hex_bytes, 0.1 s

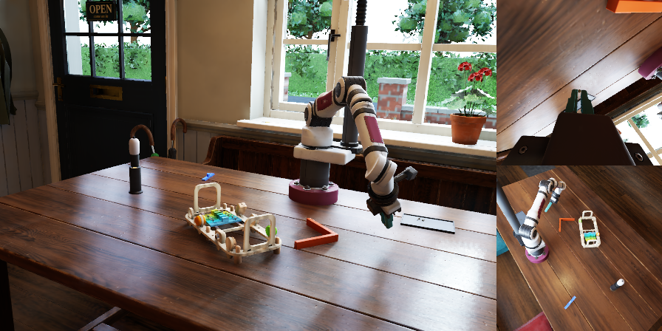R 380 413 1075, 33 72 61, -42 -46 78, 6. Camera 471, 1 24 97, 100 -3 0

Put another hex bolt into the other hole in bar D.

8B381577E8578218EDFFF
